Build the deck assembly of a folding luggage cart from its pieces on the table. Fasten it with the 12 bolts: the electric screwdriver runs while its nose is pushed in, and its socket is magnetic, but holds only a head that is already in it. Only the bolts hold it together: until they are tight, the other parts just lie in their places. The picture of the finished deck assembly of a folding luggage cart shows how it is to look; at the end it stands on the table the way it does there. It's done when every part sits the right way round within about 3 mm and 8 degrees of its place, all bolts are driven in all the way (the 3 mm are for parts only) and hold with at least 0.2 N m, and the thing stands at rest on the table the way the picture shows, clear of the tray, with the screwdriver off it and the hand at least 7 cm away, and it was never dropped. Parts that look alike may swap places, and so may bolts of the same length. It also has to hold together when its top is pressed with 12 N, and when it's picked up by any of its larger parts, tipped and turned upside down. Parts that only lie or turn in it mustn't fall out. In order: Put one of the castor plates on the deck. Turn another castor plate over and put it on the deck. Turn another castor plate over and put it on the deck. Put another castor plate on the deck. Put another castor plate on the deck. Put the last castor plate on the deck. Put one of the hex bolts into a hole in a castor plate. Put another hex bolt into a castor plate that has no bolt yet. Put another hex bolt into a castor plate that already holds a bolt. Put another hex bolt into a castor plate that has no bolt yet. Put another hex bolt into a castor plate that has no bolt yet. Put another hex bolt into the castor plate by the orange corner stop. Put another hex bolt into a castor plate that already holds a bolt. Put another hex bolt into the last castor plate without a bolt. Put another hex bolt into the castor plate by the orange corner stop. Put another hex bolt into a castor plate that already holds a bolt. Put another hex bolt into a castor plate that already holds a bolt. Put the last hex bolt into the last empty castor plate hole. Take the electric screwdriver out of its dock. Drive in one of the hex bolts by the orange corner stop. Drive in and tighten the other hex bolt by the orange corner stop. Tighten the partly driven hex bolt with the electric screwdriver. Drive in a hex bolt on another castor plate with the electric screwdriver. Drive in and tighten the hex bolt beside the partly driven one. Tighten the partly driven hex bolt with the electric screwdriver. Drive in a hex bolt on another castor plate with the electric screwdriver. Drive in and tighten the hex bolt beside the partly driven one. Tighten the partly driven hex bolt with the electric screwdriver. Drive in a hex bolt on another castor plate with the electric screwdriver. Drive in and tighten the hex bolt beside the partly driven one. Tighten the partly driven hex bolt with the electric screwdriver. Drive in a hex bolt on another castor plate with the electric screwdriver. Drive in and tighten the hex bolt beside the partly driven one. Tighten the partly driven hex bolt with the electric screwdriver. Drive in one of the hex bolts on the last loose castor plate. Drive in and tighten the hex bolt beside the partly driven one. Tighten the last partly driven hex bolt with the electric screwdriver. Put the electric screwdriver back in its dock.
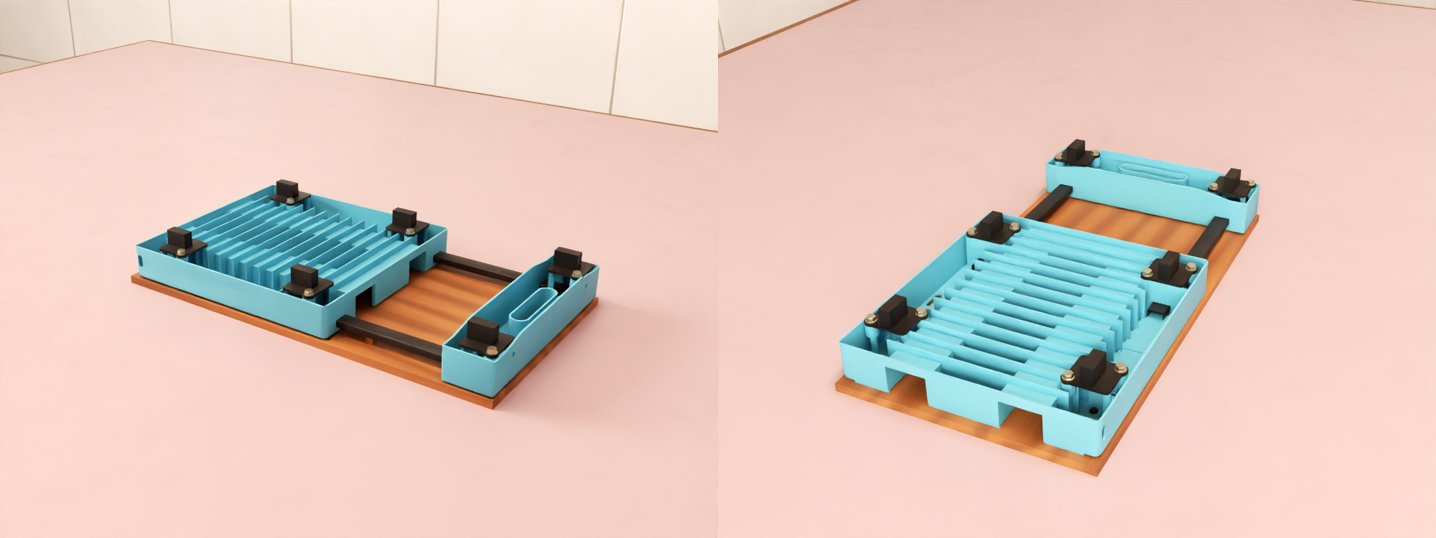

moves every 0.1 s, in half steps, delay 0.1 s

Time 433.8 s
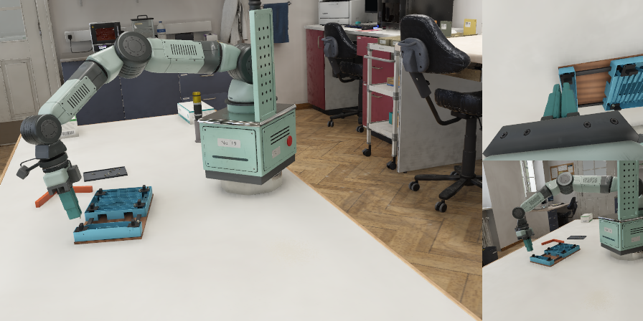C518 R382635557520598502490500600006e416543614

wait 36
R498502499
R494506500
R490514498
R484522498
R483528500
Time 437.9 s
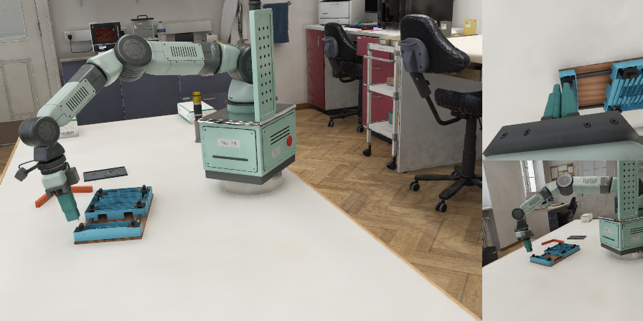C518 R381637557520598502490500600006e416545614

R487526499499498502500
R494522498
R498514499
R500508500
hold
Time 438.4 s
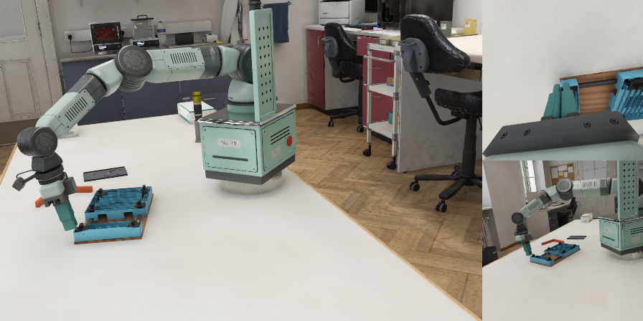C518 R379642557519598502489500599006e417552612

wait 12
R500502500
hold
R500504500
hold
R500502500
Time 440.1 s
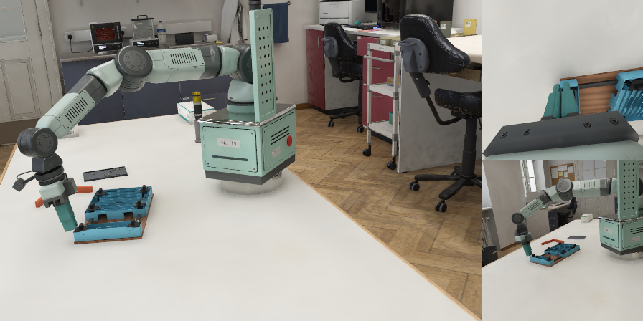C518 R379643557519598502489500599006e417552612

R500502500
hold
R500504500
hold
hold
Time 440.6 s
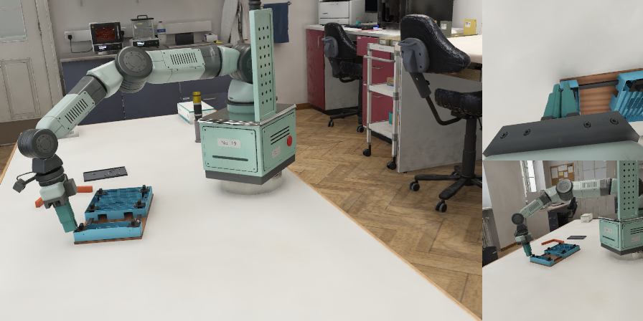C518 R379644557519598502489500599006e417552612

R499502502
R499504502
R500504500
hold
R502502501
